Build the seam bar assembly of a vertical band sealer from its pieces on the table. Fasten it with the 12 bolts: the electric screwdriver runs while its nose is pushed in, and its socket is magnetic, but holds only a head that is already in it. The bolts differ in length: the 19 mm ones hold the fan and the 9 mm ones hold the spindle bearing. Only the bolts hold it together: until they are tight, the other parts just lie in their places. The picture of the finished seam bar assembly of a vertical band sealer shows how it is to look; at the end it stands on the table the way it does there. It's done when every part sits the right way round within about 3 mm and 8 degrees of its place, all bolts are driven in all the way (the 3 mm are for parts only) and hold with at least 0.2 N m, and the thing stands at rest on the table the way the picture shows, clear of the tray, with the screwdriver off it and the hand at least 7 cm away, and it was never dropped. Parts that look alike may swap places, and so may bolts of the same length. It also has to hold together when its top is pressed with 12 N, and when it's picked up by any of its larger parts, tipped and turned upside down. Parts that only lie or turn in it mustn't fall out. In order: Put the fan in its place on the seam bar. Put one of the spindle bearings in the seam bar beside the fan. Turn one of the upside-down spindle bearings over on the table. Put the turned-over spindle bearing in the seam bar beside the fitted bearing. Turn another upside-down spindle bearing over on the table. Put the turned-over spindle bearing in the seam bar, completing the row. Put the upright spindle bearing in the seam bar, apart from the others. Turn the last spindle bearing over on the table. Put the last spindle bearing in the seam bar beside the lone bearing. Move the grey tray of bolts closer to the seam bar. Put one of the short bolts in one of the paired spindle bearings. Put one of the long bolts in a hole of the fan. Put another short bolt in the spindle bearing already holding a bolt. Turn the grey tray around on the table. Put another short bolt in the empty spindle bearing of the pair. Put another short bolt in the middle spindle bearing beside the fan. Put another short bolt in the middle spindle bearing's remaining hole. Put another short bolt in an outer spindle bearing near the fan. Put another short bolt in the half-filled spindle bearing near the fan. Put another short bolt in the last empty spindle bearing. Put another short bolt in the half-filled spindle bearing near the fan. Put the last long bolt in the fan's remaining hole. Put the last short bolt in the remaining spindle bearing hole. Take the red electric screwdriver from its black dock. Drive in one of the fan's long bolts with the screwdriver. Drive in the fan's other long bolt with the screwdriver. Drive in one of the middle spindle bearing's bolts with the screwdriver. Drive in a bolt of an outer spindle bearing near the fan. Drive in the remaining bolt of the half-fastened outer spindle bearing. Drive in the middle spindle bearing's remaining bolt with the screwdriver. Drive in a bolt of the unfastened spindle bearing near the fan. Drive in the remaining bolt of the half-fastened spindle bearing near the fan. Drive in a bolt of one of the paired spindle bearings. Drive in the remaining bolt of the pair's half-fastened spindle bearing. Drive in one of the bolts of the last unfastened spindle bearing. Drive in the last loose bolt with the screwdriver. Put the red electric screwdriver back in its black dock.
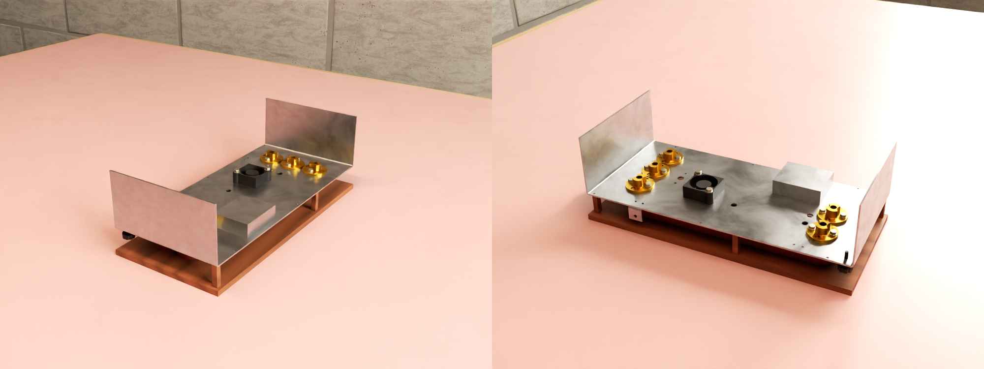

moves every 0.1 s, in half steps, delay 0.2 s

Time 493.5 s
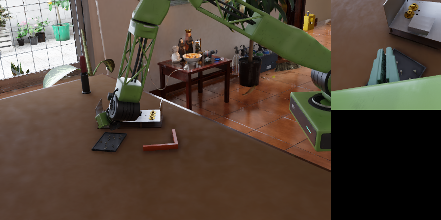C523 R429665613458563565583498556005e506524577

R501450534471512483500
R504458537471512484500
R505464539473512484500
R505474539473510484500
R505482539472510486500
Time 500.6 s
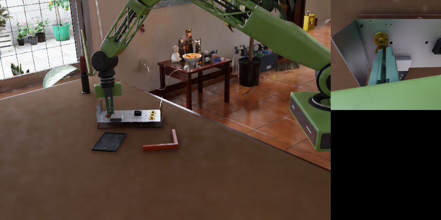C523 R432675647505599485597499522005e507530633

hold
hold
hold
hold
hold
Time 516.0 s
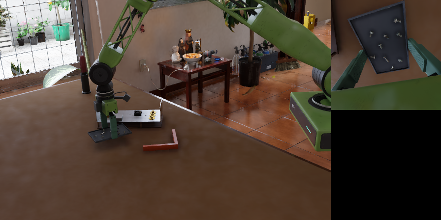C523 R439669597498600497543498410096e510517595

R503492497500538500500
R503492497500538500500
R503492497500536500500
R503492497501536502500
R503494497501536502500
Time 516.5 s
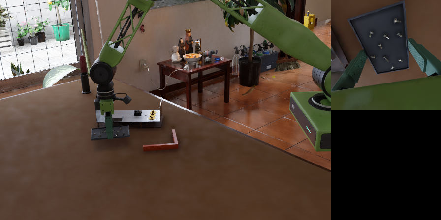C523 R440669596498600498509498400096e511516594

R502494495500536500500
R502494495500536500500
R503496497500538500500
R503496497500538500500
R503494497500536500500
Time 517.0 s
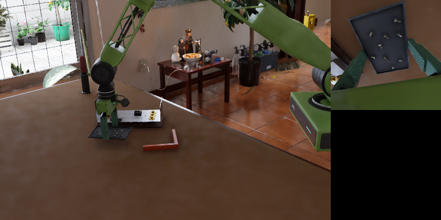C523 R441669595497600500474499403096e511516594

R502496495500536500500
R503496497500538500500
R503498497500538500500
R503498497500536500500
R503500497500536500500
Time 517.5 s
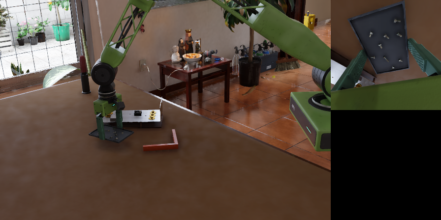C523 R441669594497600501442499419096e511516593

R503500497500538500500
R503500497500538500500
R501500497500536500500
R501500497500536500500
R503500497500538500500
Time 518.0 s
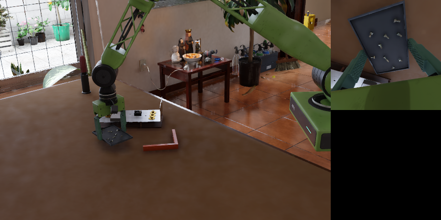C523 R442670593498600502417499444096e510517592

R503500497500538500500
R503502497500536500500
R501502497500536500500
R503502497500536500500
R501502497501536502500
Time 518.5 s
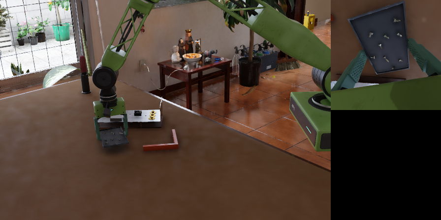C523 R442672592499600503403499475096e510518592

R502502499501536502500
R502502499500532500500
R502504499500526500500
R499504498500520500500
R500506500500516500500
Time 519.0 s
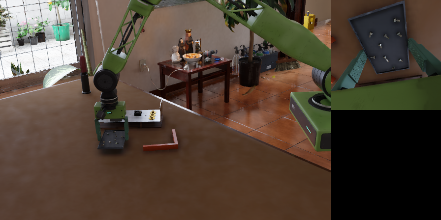C523 R443675591499600503400499507096e509519592

R500508500500510500500
R502508499500506500500
R502508499
R500506500
R501504502
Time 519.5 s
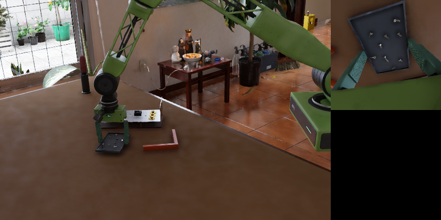C523 R443678591500600503402499518096e507521592

R500500500
R500498500
hold
hold
hold
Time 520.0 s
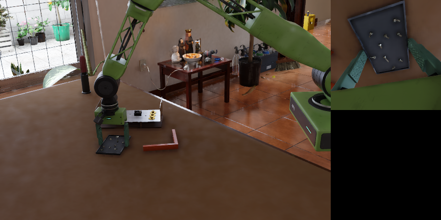C523 R443680591499600504402499518096e506522592

hold
hold
hold
hold
hold
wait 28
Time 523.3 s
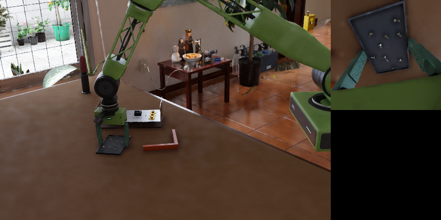C523 R443680591499600503402499518096e506522592

hold
hold
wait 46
R502500499500500500514
hold
hold
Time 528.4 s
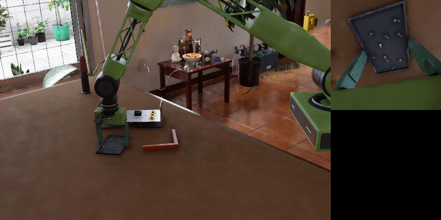C523 R443680591499600503402499518096e506522592

R500502500
hold
R500500500
R500496500
R500492500
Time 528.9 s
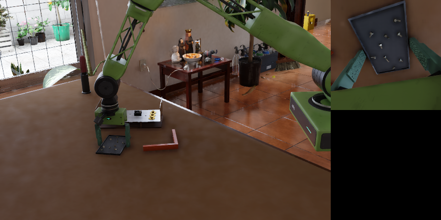C523 R443680591499600503402499518104e506522592

R502490499
R502480499
R501470497498498501500
R501466497494494502500
R502468499492490501460
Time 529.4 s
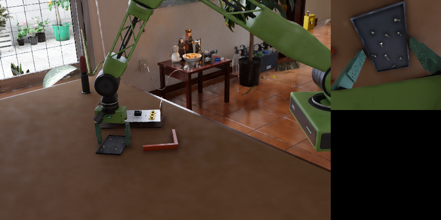C523 R443677591499600503402499518104e508519592

R502474499487486500460
R504482499484480501460
R504492499479476501460
R506500498477474500465
R508504497477474500500
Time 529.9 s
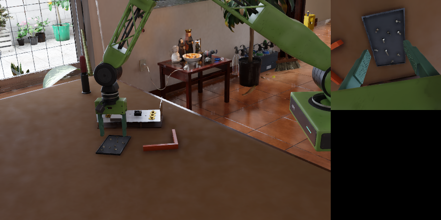C523 R444670591498600492400499505062e511515597

R508504497477472500500
R506502498476472498500
R505504496477472495500
R506502498477472493500
R508502497477472493500
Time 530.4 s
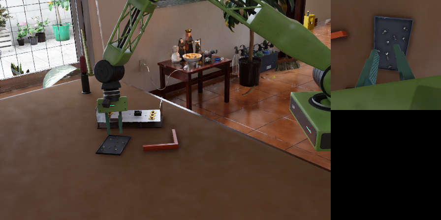C523 R445671590504596472402498480034e509520605

R508504499476474491500
R508502499478474491500
R509502501480472490500
R508502499479472488500
R508502499479472488500
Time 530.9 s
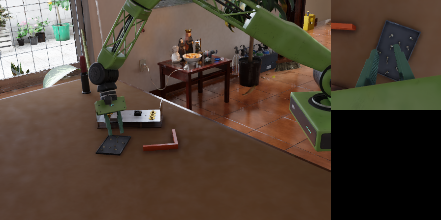C523 R447671591519587456410498457034e503529611

R509504501480472486500
R508504499482472485500
R507504502482472483500
R509502501482472483500
R509504501483472482500
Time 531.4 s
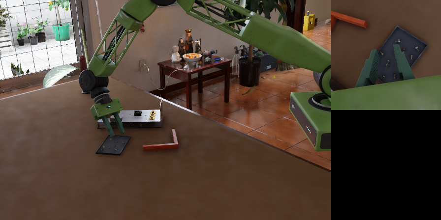C523 R449672591542575449424498435034e496542613

R509502501485472482500
R508502504485472482500
R508502504487472481500
R507504502488472479500
R507504502488474479500
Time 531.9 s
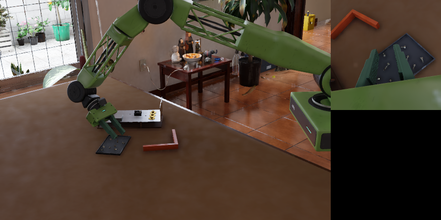C523 R450673592565559453443498418034e489558610

R508506504491476480500
R508504504492480484500
R505504502495484487500
R503504503497490492500
R500504500499494496500
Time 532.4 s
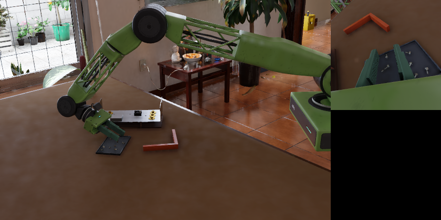C523 R451674592582545463460498409034e484570607

R501502502
hold
hold
hold
hold
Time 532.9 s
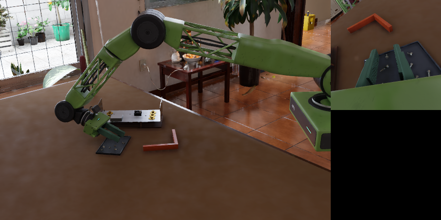C523 R452675593585541467465498407034e483573605

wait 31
R500502500500500500476
R502502499
R503504501
R504506501
R504510501
R506510500
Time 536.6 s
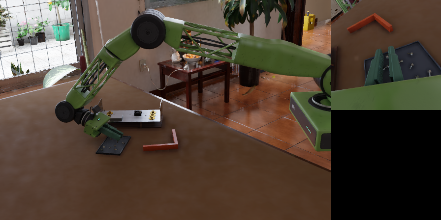C523 R452675593585541467465498407010e483573605

R504510501
R504510499
R502512499
R502512499
R502510499
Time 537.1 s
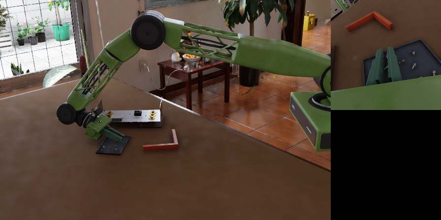C523 R453678593585541467464498407010e483575605

R502508499
R502506499
hold
R502504499
hold
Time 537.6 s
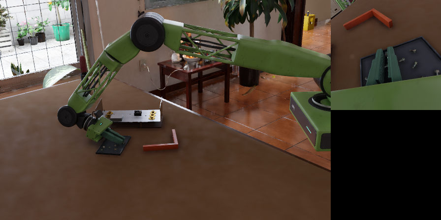C523 R453680593585541467464498407010e482576605

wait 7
R500502500
R500500500
hold
hold
R502502499
hold
R502502499500500500490
hold
hold
R500502500
hold
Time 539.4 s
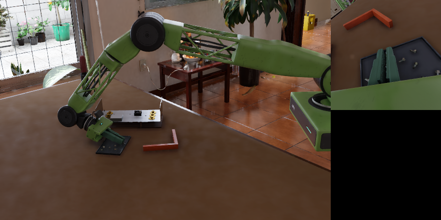C523 R454680593585541467465498407005e482576605

hold
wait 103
R500500500
R500496500
R500490500
R499482503501502502500
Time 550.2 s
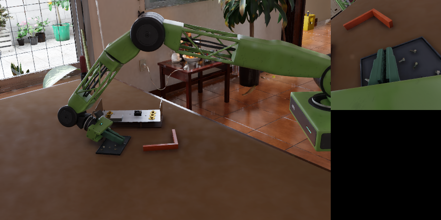C523 R454680593585541467465498407005e483575605

R496474508502504506500
R493464515504506511500
R491452522506510517500
R489444529509514520500
R483438537510516524500
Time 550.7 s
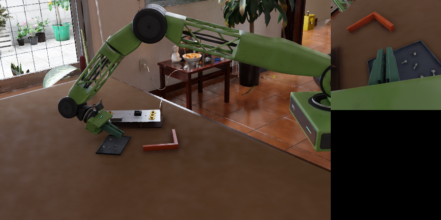C523 R453673595581546465461498408005e485569607

R479440543513516527500
R478444548516518528500
R477452550516518528500
R476458553515518526500
R476464553517518526500
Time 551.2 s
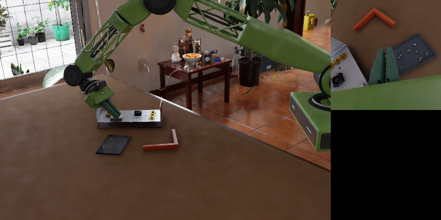C523 R448656607560570461447498415005e497541617

R474470555520518527500
R474478555520518527500
R473488556521518525500
R473496558520520523500
R474500560523520524500
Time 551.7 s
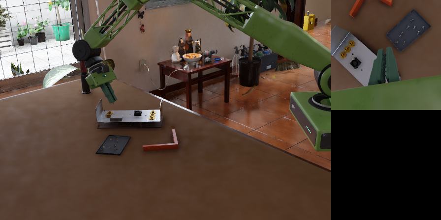C523 R442649622536587466434498425005e507526623

R475510557523518524500
R474518555524518521500
R473530556526518521500
R474536553526518521500
R473542551526518521500
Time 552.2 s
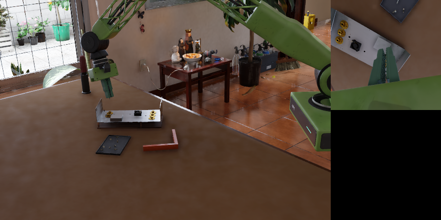C523 R436653637513597482422499438005e512520627

R474548549525518519500
R479554543524516515500
R485554537523514513500
R491550529518510511500
R493538517513508506500
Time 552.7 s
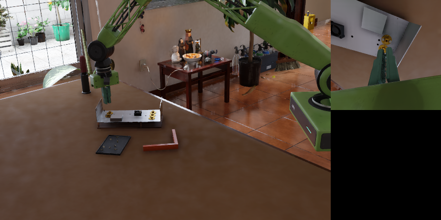C523 R430665649497600503413499450005e510523628

R495528510508504504500
R498518505
R501508502
hold
hold
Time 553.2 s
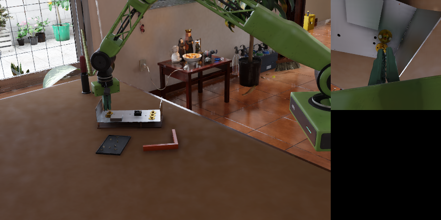C523 R429672651493599509412498453005e508526628

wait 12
R501504502
R500506500
R500508500
R498508501
R499508503
